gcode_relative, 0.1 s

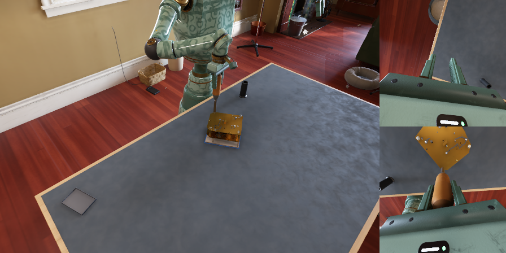R 414 -313 267, -1 2 -100, 13 -99 -2, 37. L 484 438 442, 30 14 -94, 10 -99 -12, 33. Base. Camera 1026 -1047 866, -54 50 -68, 68 74 0

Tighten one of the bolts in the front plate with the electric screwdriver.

T1 G91 G1 X0.2 Y0.2 Z-0.5 A0.0 B0.0 C0.0 S26.7
